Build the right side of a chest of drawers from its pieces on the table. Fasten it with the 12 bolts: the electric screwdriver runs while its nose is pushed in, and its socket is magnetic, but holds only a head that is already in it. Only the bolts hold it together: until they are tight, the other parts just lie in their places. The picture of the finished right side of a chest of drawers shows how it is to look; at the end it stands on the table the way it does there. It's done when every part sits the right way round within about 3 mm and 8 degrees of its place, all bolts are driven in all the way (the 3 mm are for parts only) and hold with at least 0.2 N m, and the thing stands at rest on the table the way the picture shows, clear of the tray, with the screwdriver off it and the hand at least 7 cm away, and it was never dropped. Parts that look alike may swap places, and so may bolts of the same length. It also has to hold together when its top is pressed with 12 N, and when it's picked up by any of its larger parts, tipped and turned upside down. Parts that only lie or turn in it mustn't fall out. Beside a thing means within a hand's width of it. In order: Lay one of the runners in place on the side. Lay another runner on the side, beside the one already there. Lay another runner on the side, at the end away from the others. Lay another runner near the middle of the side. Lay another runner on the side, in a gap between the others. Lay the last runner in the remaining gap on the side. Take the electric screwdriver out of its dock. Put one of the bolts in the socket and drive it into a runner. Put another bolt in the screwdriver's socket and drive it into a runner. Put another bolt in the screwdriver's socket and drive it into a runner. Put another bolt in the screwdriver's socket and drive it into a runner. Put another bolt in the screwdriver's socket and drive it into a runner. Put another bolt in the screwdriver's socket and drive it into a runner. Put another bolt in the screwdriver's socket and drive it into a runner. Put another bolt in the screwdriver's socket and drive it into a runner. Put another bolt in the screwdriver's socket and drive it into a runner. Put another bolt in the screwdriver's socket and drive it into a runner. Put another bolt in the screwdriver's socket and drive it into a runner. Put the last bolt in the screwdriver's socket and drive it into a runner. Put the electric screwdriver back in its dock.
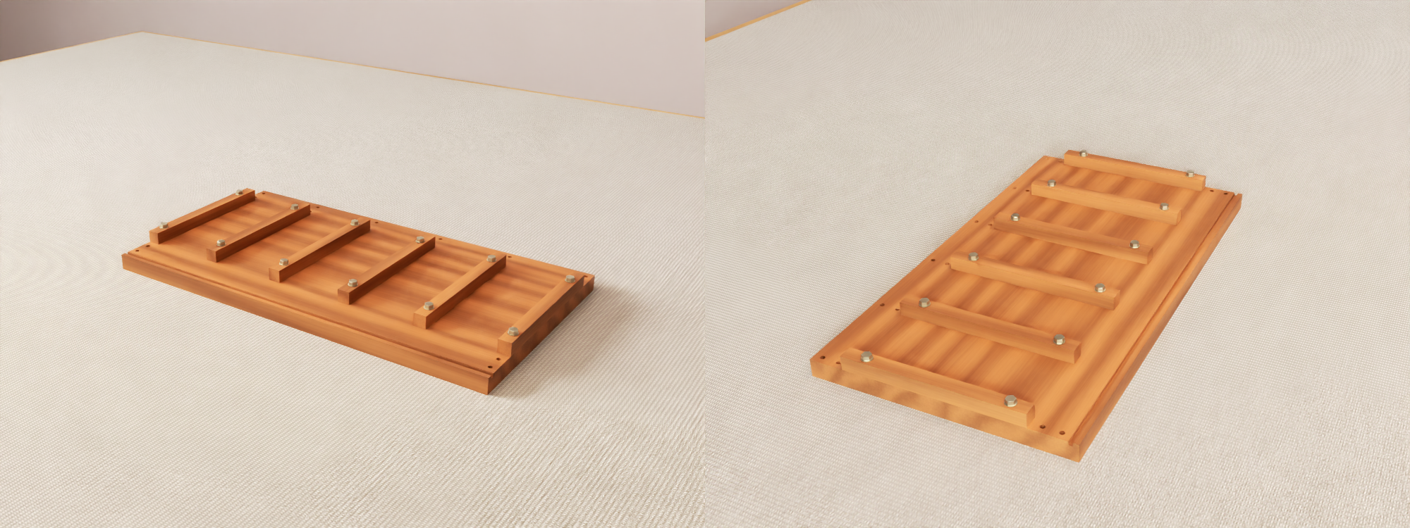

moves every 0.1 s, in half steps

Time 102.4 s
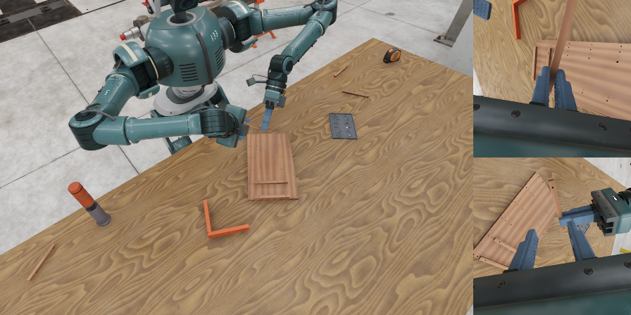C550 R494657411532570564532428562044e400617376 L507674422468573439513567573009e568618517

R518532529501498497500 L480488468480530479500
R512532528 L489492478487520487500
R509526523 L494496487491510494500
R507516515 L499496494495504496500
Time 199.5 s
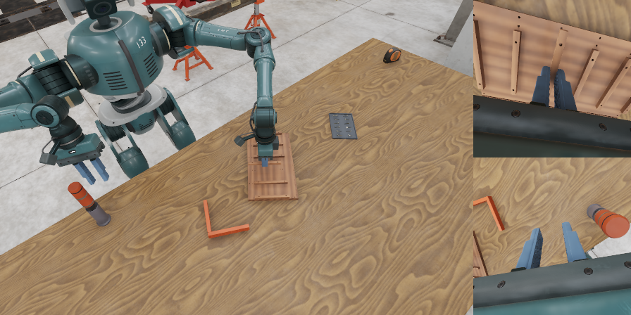C550 R392655364515596477402512486030e308606370 L509702409498600499499501600009e507625482

L501510502
hold
hold
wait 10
L502504499
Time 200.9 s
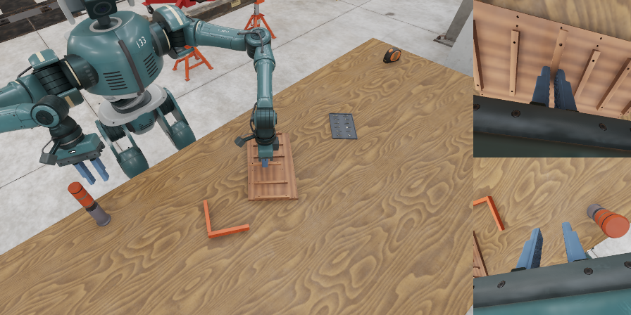C550 R392655364515596477402512486030e308606370 L509703410498600499499501600009e507626482

L506508499
L512512500
L513516499
L516520500
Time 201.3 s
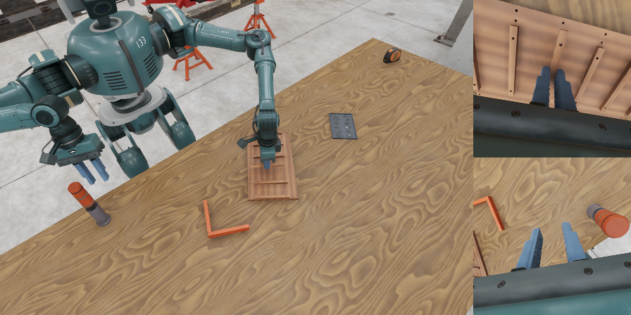C550 R392655364515596477402512486030e308606370 L511705409498600499498501600009e507627481

L516522500
L512518500
L506514499
L503510498
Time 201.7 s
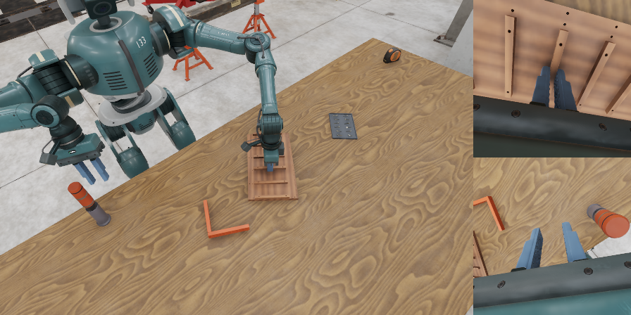C550 R392655364515596477402512486030e308606370 L514709409498600499499501600009e506629480

L502506499
L500504500
hold
L501504502
hold
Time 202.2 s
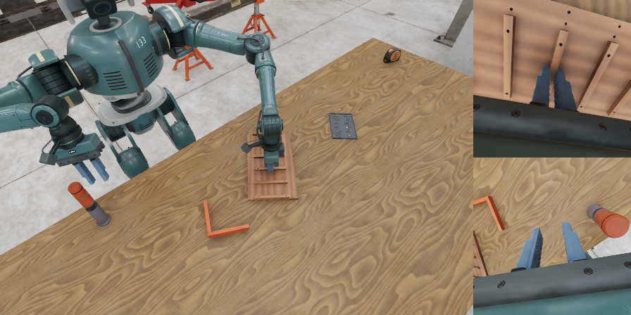C550 R392655364515596477402512486030e308606370 L514710409498600499499501600009e506630480

hold
L500504500
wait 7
L500500500
L499498498501500502515
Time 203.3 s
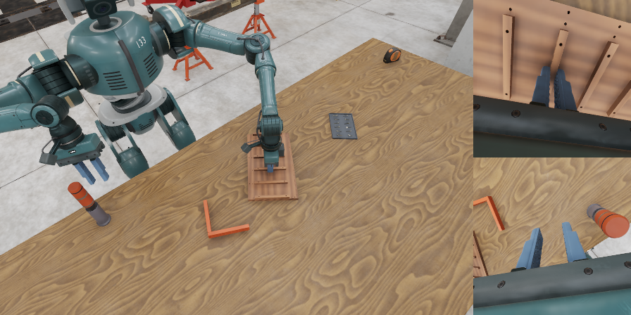C550 R392655364515596477402512486030e308606370 L514710409498600499499501600009e506630480

L499498498501500502508
L499498498500500500500
hold
hold
L500498500
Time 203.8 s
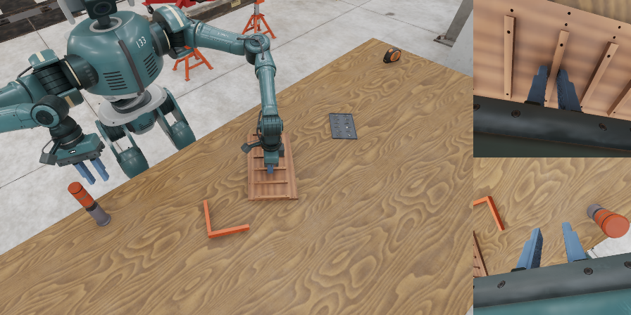C550 R392655364515596477402512486030e308606370 L514710409498600499499501600017e506630480

L500494500500500500524
L500486500
L500480500
L500474500
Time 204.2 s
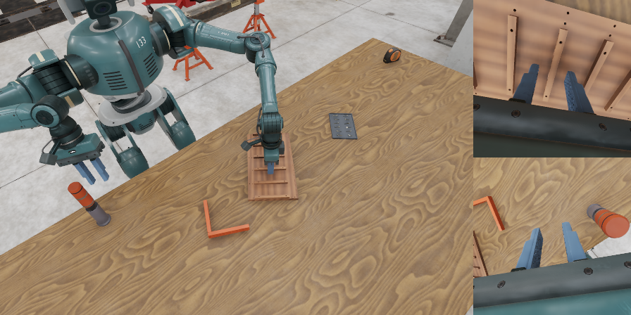C550 R392655364515596477402512486030e308606370 L514707409498600499499501600041e506628480

L502474499
L502480499
L500488500
hold
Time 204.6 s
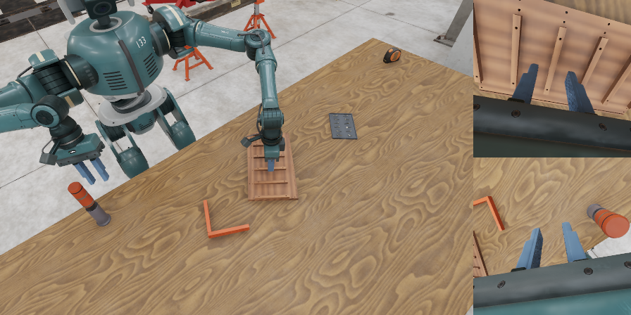C550 R392655364515596477402512486030e308606370 L514703409498600499499501600041e507626481

hold
hold
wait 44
R500500500500500500540
R490498499503500501540
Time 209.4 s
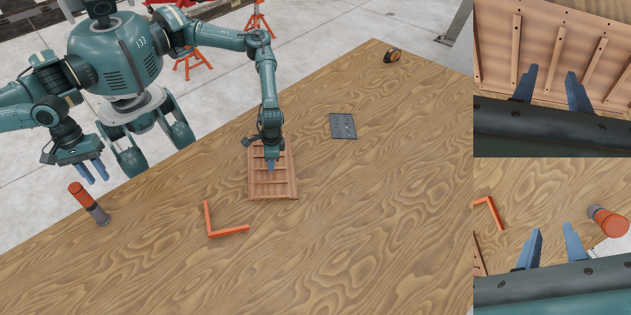C550 R392655364515596477402512486036e308606370 L514703409498600499499501600041e507626481

R477496500508502505540
R453492503513504511540
R431488507520506514536
R421486508524506516500
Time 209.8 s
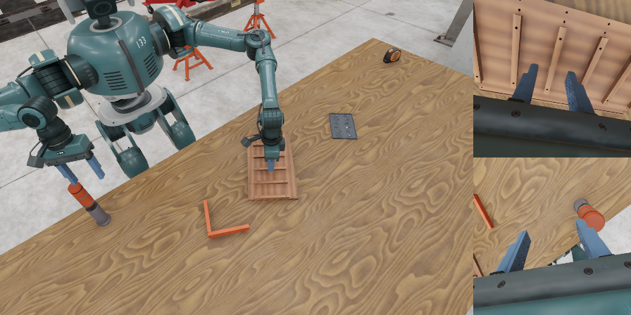C550 R383653364508599486401507490072e302609373 L514703409498600499499501600041e507626481

R418486508522506517500
R435490504517504513500
R457494503511502510500
R481498500506502506500
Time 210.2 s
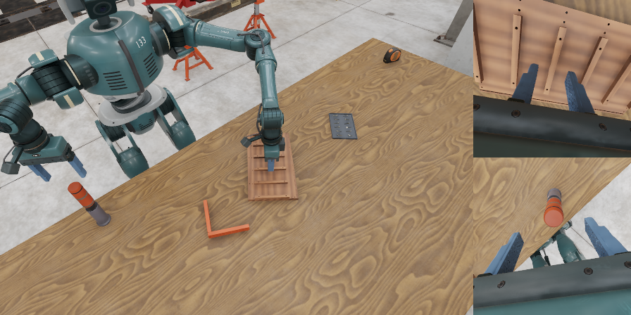C550 R369651365499600499400499493090e296613377 L514703409498600499499501600041e507626481

hold
hold
hold
hold
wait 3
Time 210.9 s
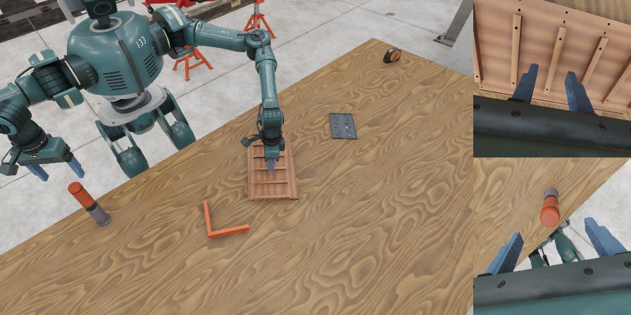C550 R368651365498600500400498494090e296613377 L514703409498600499499501600041e507626481

R500500500500500500474
R500502500
R500508500
R502518499
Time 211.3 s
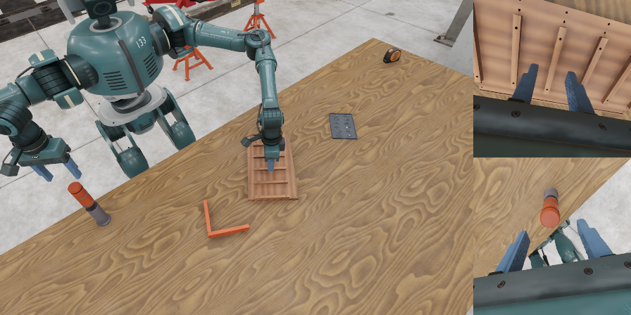C550 R368652365498600500400498494065e296613377 L514703409498600499499501600041e507626481

R503528498
R506538499
R505546501
R504548500
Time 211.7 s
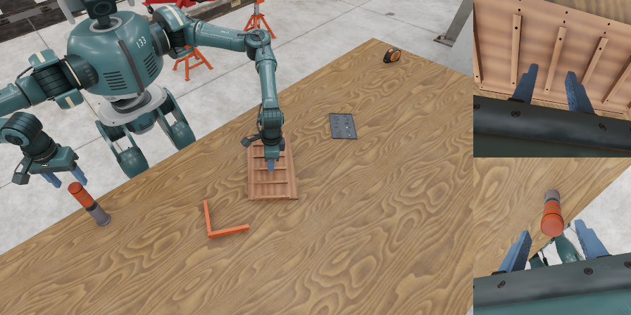C550 R369661365498600500400498494064e296614377 L514703409498600499499501600041e507626481

R503550501
R501554502
R499554498
R501548497
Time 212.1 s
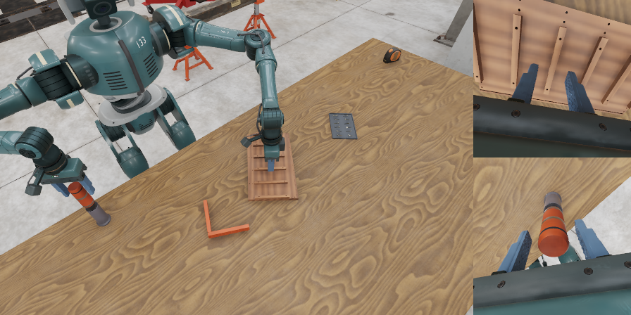C550 R369672365498600500400498494064e295617377 L514703409498600499499501600041e507626481

R501542497
R501532497
R500520500
R500510500
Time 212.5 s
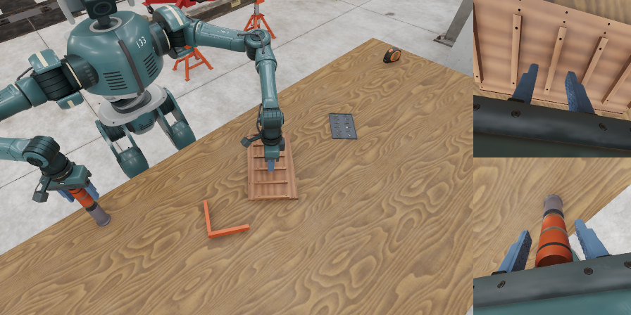C550 R370678365498600500400498494064e295618377 L514703409498600499499501600041e507626481

hold
R500500500
R500498500500500500460
R500498500500500500460
R500500500500500500460
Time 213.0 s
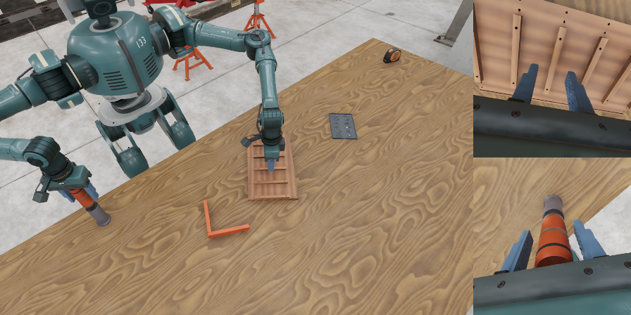C550 R370678365498600500400498494055e295618377 L514703409498600499499501600041e507626481

R500500500500500500460
R500500500500500500460
R503500501500500500462
hold
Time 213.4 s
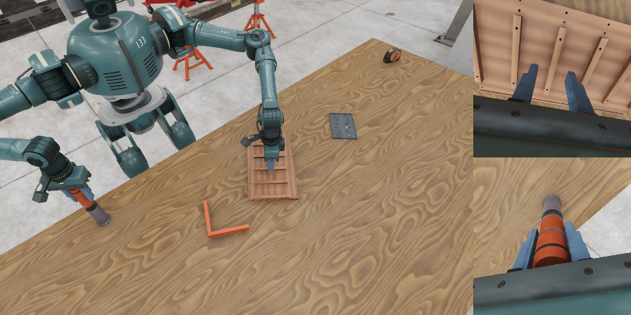C550 R369678365497600500400497494037e296618376 L514703409498600499499501600041e507626481

hold
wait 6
R503498501
R503490501
R502478503
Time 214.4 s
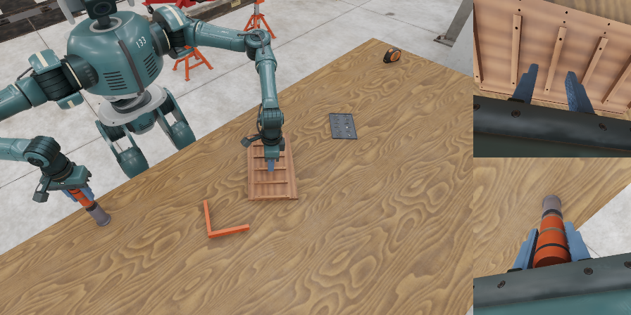C550 R369678365497600500400497494037e296618376 L514703409498600499499501600041e507626481

R501460502e496488505
R498444501
R500434500
R501430502
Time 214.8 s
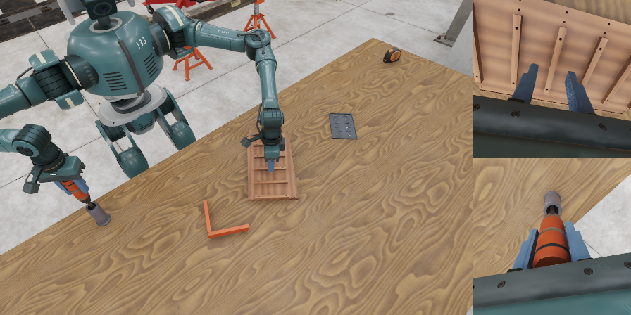C550 R369667365498600500400498494037e295616377 L514703409498600499499501600041e507627481

R500428500
R498432501
R498438501
R500448500
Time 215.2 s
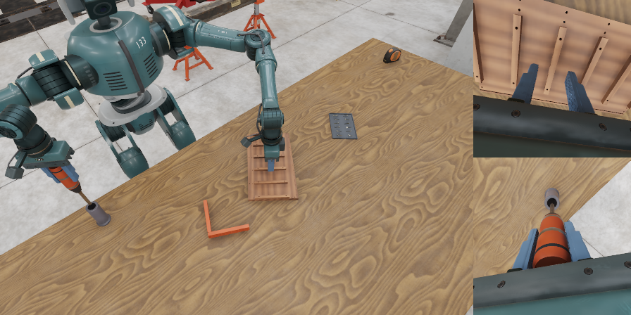C550 R369653365498600500400498494037e296613376 L514703409498600499499501600041e507626481

R500462500
R499476498
hold
hold
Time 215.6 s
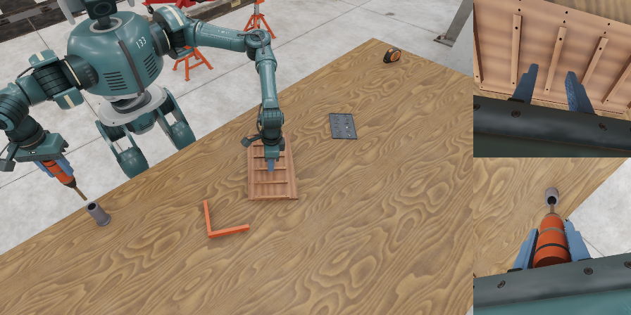C550 R369647365498600500400498494037e297611376 L514703409498600499499501600041e507627481

hold
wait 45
B501502500
B501505500
B502509500
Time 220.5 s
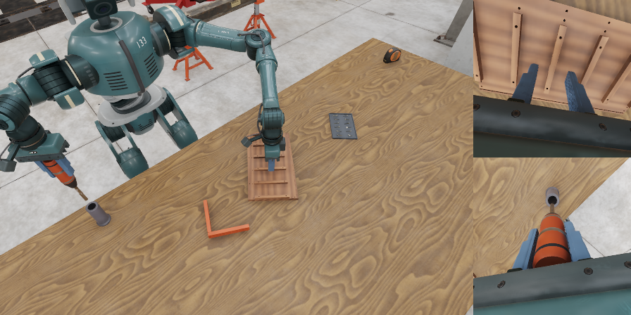C550 R370648365498600500400498494037e298611376 L515703409498600499499501600041e508627481

B504513500
B505517500
B506520500
B507523500
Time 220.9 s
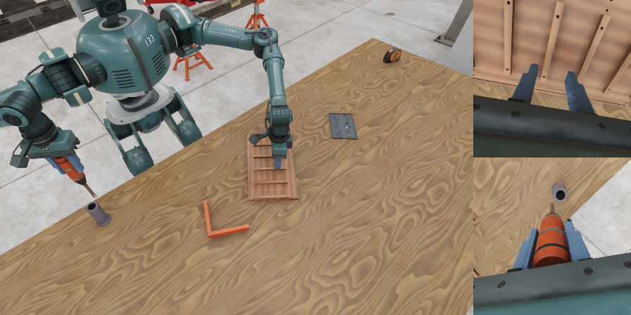C550 R376647368498600500400498494037e305611379 L521703412498600499499501600041e514627484

B508526500
B509529500
B509531500
B510533500
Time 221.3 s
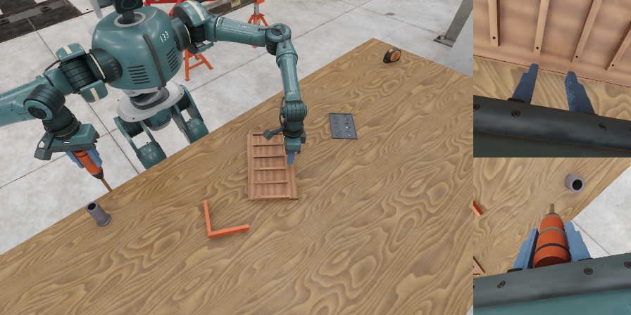C550 R388647373497600500400498494037e317611384 L533703417498600499499501600041e526627489

B511535500
B511537500
B511538500
B511539499
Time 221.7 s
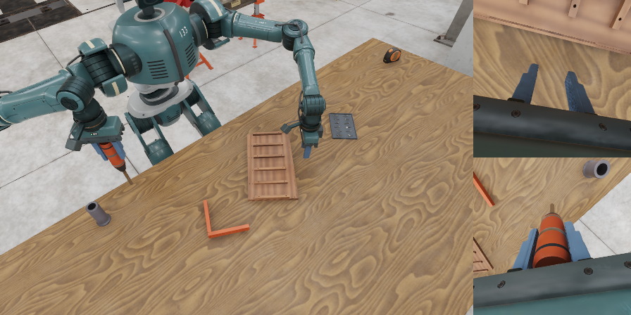C550 R402647378497600500400497494037e332611390 L547703422498600499499501600041e542627495

B512539499
B511538500
B511537500
B511537500
